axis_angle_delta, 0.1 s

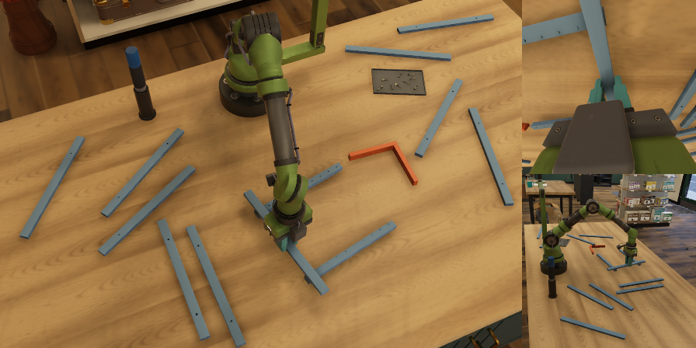R 485 -104 41, 0 0 -100, 19 -98 0, 21. Camera 1026 -385 1171, -53 22 -82, 38 92 -1

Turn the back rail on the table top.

position: 0.0 0.1 -0.9; rotation: 0.69 0.48 0.53 0.4; gripper: 0.0
